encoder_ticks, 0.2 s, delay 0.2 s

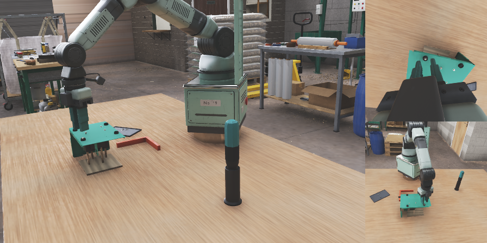R joints -51 53 5 78 -6 50 -12, 341 445 168, 0 0 -100, 94 -34 0, 24. Camera -294 1335 479, 30 -91 -29, -95 -30 -5
1465,2647,2109,2933,1984,2614,1912,24

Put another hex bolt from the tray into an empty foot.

1520,2571,2091,3028,1986,2667,1905,24
